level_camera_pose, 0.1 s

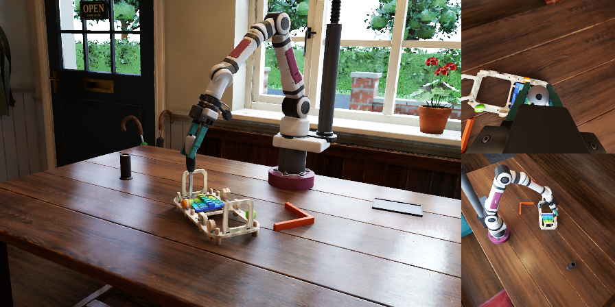R -115 288 1140, -37 90 -25, -56 0 83, 35. Camera 471, 1 24 97, 100 -3 0
R471572535463590475444500583035

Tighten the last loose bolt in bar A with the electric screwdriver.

R471572535463590475444500583001
